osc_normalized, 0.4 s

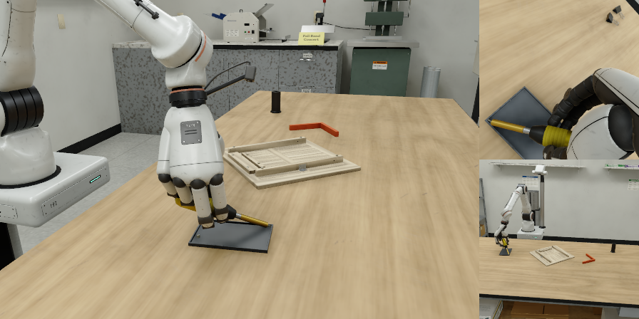R 612 -107 828, -4 37 -93, 32 -87 -36, 25, tips 21 44 176, 34 91 178, 9 90 178, -14 61 79, -32 60 72. Base. Camera 858 -742 1167, -28 90 -34, 96 29 -1

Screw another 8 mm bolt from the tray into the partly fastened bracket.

[0.015, 0.010, -0.007, 0.000, 0.000, 0.000, 0.85, 0.000, 0.000, 0.000, 0.000, 0.000, 0.000, 0.000, 0.000, 0.000, 0.000, 0.000, 0.000, 0.000, 0.000, 0.000, -0.001, -0.001, -0.001]
